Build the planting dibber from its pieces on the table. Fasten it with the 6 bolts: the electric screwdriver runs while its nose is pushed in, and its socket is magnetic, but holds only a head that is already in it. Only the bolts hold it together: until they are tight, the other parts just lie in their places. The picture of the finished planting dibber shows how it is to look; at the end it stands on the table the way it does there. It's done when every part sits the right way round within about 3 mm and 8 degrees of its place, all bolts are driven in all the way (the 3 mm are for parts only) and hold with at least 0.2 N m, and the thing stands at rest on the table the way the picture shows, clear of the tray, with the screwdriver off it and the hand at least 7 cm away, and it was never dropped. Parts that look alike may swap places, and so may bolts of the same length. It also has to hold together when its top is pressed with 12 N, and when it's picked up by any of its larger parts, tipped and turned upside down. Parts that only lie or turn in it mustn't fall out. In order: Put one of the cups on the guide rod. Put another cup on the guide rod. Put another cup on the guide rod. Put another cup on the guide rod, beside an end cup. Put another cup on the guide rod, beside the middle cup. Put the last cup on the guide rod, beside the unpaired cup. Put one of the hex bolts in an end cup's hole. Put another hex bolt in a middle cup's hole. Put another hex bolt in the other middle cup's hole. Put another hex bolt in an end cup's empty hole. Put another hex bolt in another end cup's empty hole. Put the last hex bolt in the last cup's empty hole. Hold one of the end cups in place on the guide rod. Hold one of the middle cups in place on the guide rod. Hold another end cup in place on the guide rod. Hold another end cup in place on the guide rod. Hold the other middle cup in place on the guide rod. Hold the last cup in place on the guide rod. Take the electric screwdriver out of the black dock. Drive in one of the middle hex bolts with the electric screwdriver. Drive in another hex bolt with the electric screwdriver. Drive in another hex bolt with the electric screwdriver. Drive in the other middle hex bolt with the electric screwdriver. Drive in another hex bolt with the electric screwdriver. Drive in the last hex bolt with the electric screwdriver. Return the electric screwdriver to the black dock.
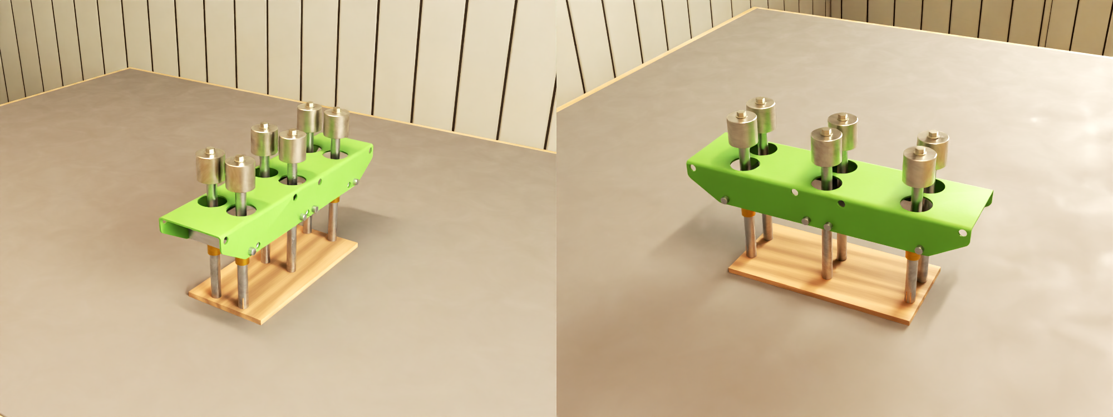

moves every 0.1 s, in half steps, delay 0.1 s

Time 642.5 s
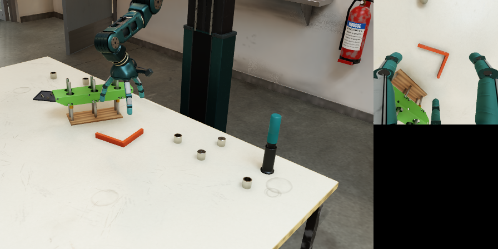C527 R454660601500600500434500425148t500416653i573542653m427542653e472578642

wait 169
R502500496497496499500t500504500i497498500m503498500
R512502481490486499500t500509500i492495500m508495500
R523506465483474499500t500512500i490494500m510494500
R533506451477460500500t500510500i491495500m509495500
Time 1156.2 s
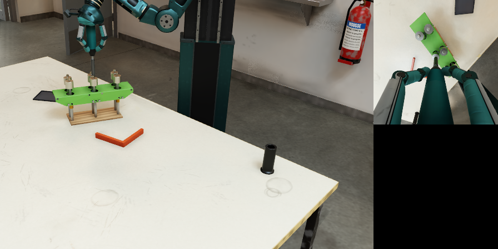C527 R420625644501600499566500575025t500478652i519511652m483510652e489597657

R503504500t501535478i461473464m536480469
R501506499t501534479i461473465m536480469
R500508500t501534479i461473464m536480469
Rt501534478i461473464m536480469
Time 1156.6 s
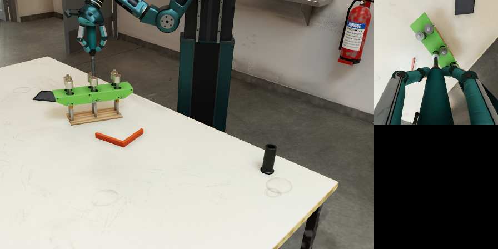C527 R420625644500600499566501575025t500478652i519511652m483510651e490597657

R500506500t501535478i461473464m536480469
Rt501534478i461473464m536480469
Rt501534479i461473464m536480469
Rt501534479i461473464m536480469
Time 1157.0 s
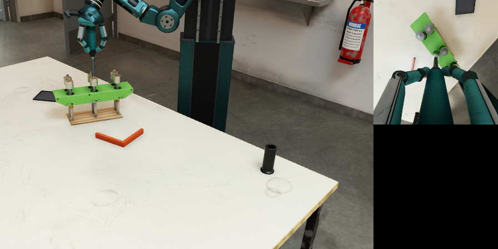C527 R420625643500600499566501575025t500478652i519511652m483510651e490597657

R500502503t501534479i461473464m536480469
Rt501534479i461473464m536480469
Rt501534479i461473464m536480469
Rt501534479i461472464
Rt501534479i461472464
Rt501534479i461473464
Rt501534479i462473465
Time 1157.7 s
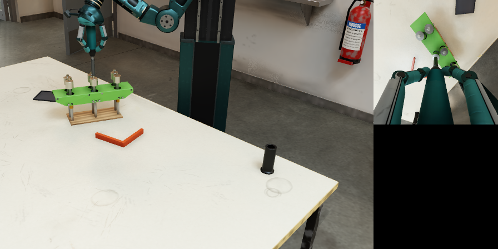C527 R420625644501600499566501575025t500478652i519511652m483510651e490597657

Rt501534479i462473465
Rt501534479i461472464
Rt501534479i461472464
Rt501534479i461472465
Rt501534479i462472465m536480470
Rt501534479i462472465
Rt501534479i461472464
Rt501534479i461472464m536480470
Rt501534479i462472465m536480470
Rt501534479i462472465m536480470
R501500501t501534479i462472465m536480470
R501496501t501534479i461472464m536480470
Rt501534479i462472465m536480470
R501496501t501534479i462472466m536480470
R501494501t501534479i462472466m536480470
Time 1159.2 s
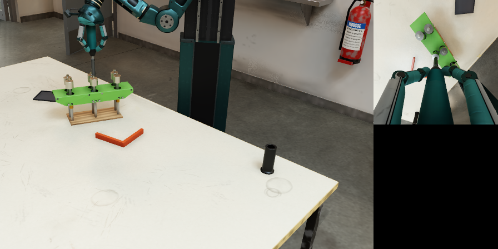C527 R420625644501600499566500575025t500478652i519511652m483510651e490597657

R500492500t501534479i462472465m536480470
R500490500t501535479i461472464m536480470
R499492499t501535479i461472464m536480470
Rt501534479i462472465m536480470
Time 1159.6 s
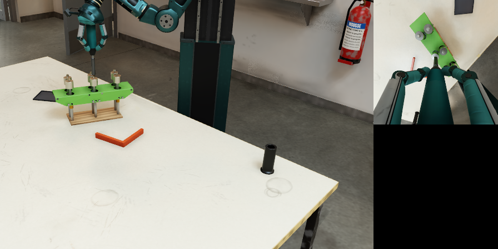C527 R420624644501600499566500575025t500478652i519511652m483510652e489597657

Rt501534479i462472465m535480470
Rt501534479i462472465
R503496500t501535478i461472464
Rt501535478i461472464
Rt501534479i462472464
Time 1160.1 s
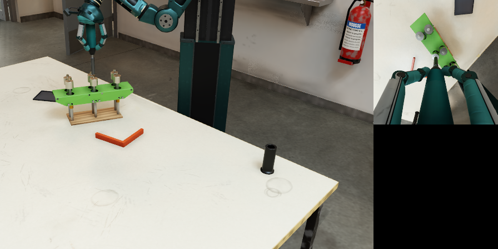C527 R419623644501600499566500575025t500478652i519511652m483510651e489597657

Rt501534479i462472465
Rt501534479i462472465
R500498500t501534478i462472464
Rt501534479i462472464
Rt501534479i462472465
Rt501534479i462472465
Rt501534479i462472465m535480471
Rt501534479i462472464
Rt501534479i462472464
Rt501534479i462472465
R500498494t501534479i462472465
R498498486t501534479i462472464
R496498480t501534479i462472464
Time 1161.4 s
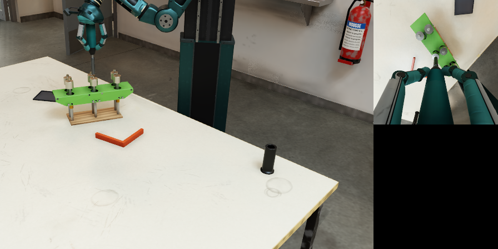C527 R420623643501600499566500575025t500478652i519511652m483510652e489597657

R496498480t501534479i462472464
R497498484t501534479i462472465m535481471
R498500491t501534479i462472465
R500504497t501534479i462472464
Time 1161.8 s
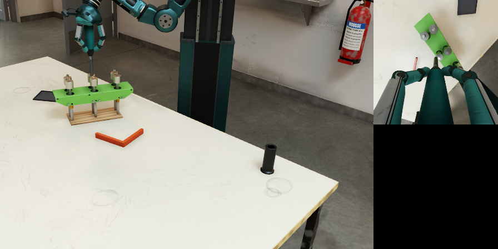C527 R418623639501600499566500575025t500478652i519511652m483510652e488597655

R501506501t501534479i462471464
R503506503t501534479i462471464
R501502504t501534478i462472464
R501500504t501534478i462472464
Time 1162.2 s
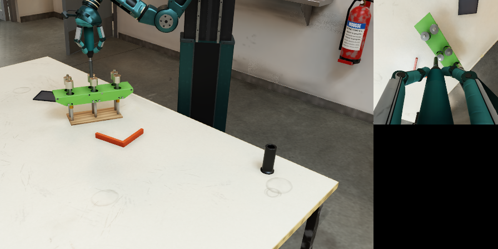C527 R418625639501600499566500575025t500478652i519511652m483510652e489597655

R502498506t501534479i462471464m535481471
R502498506t501534479i462471464m535481471
Rt501534479i462471464m535481471
R503496503t501534479i462471465
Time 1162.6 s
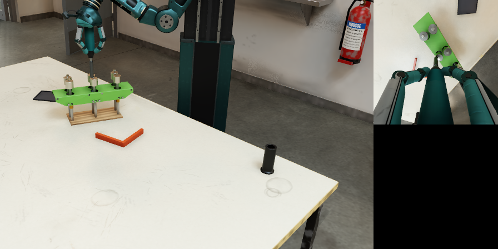C527 R419625640501600499566500575025t500478652i519511652m483510652e489597655

Rt501534479i462471465
R501498501t501534479i462471464
R501498501t501534479i462471464
Rt501534479i462471464m535481472
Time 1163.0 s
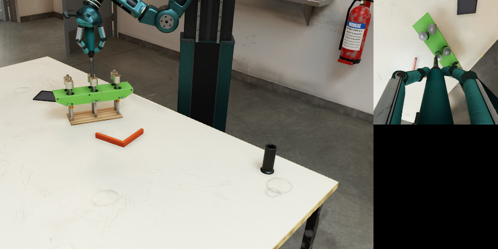C527 R419625641501600499566500575025t500478652i519511652m483510652e489597656

R503498503t501534479i462471465m535481472
R501498501t501534479i462471465m534481472
R500496500t501534479i462471464m534481472
R500492497t501534479i462471464m534481472
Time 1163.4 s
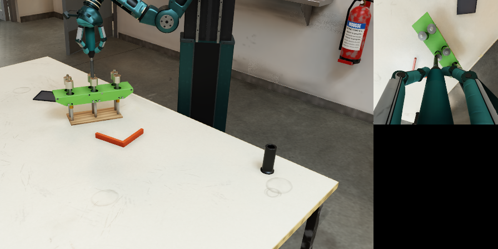C527 R419625641501600499566500575025t500478652i519511652m483510652e489597656

R500488497t501534479i462471464m534481472
R500488503t501534479i462471465m534481472
R504492510t501534479i462471464m534481472
R503496513t501534479i462471464m534481472
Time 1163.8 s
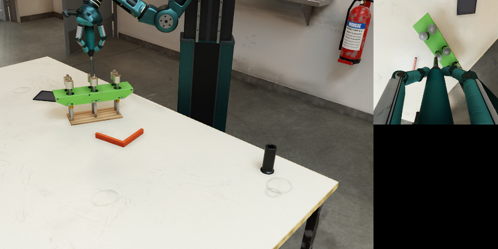C527 R419624641501600499566500575025t500478652i519511652m483510652e489597656

R504498510t501534479i462471464m534481472
R502498506t501534479i462471464m534481472
Rt501534479i462471464m534481472
Rt501534479i462471464m534481472
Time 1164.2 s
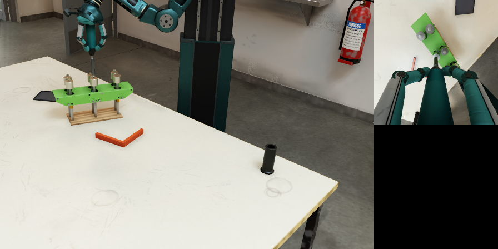C527 R419624643501600499566500575025t500478652i519511652m483510652e489597657

Rt501534479i462471464m534481472
Rt501534479i462471464m534481472
R501496501t501534479i462471464m534481472
Rt501534479i462471464m534481472
Rt501534479i462471464m534481472
R500498500t501534479i462471464m534481472
Rt501534479i462471464m534481472
Rt501534479i462471464m534481472
Rt501534479i462471464m534481472
Rt502534479i462471464m534481472
Rt502534479i462471464m534481472
Rt502534479i462471464m534481472
Rt502534479i462471464
Rt502534479i462471464
R503500500t502534479i462471464m534481473
R504502502t502534479i462471464m534481473
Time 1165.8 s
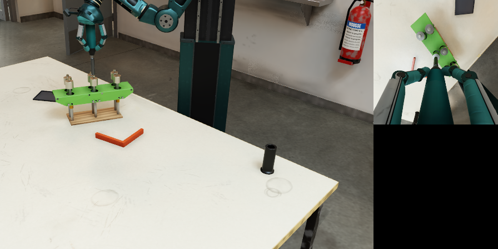C527 R419624643501600499566500575025t500478652i519511652m483510652e489597657

Rt502534479i462471464m534481473
R501500501t502534479i462471464m534481473
R500502500t502534479i463471464m534481473
Rt502534479i463471464m534481473
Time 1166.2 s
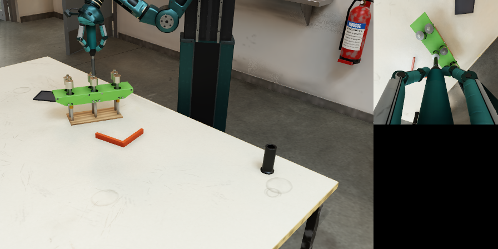C527 R420624643501600499566500575025t500478652i519511652m483510652e489597657

R501500501t502534479i462471464m534481473
R500500503t502534479i462471464m534481473
Rt502534479i462471464m534481473
R499500501t502534479i462470463m534481473
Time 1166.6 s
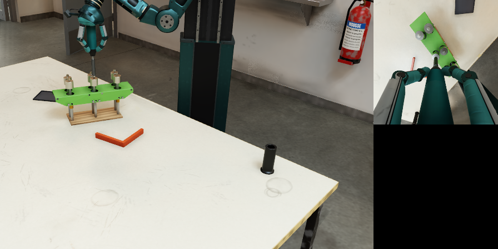C527 R420625644501600499566500575025t500478652i519511652m483510652e490597657

R499502501t502534479i462470463m534481473
Rt502534479i462470464m534481473
R501504501t502534479i463471464m534481473
R501506501t502534479i463471464m534481473
R500508500t502534480i463470464m533481473
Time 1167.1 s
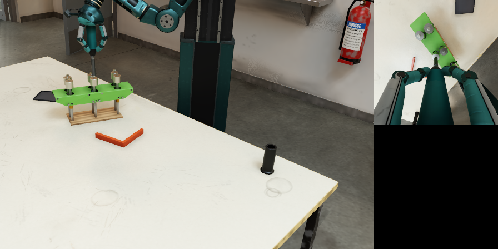C527 R420625644501600499566500575025t500478652i519511652m483510652e489597657

Rt502534479i462470463
R500506500t502534479i463470464
R500506500t502534479i463470464
Rt502534479i463471464
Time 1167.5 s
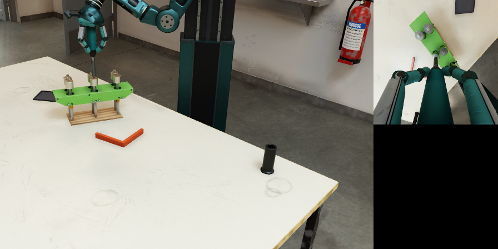C527 R420626644501600499566500575025t500478652i519511652m483510652e490598657

Rt502534479i463470464
R501500499t502534479i463470464
R500498500t502534479i463470464m533482473
Rt502534479i463470464m533482473
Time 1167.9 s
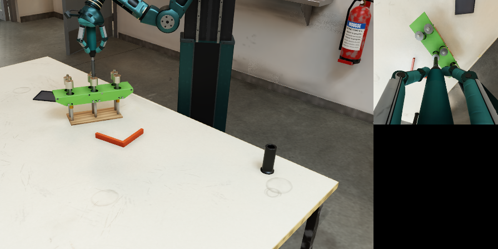C527 R420626644500600499566500575025t500478652i519511652m483510652e490598657

Rt502534479i463470464
Rt502534479i463470464
Rt502534479i463470464
Rt502534479i463470464
Rt502534480i463470465
R500496500t502534480i463470465
Rt502534479i463470464
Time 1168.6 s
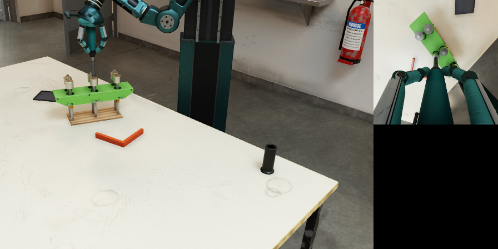C527 R420626644501600499566500575025t500478652i519511652m483510652e490598657

R501496501t502534479i463470464m533482474
Rt502534479i463470465m533482474
Rt502534479i463470465m533482474
Rt502534479i463470464m533482474
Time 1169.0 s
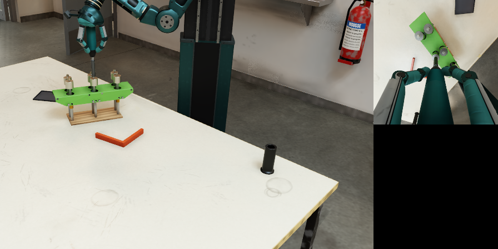C527 R420626644501600499566500575025t500478652i519511652m483510652e490598657

R500498500t502534479i463470464m533482474
R499498499t502534479i463470464m533482474
R500498497t502534479i463470464m533482474
Rt502534479i463470465m533482474
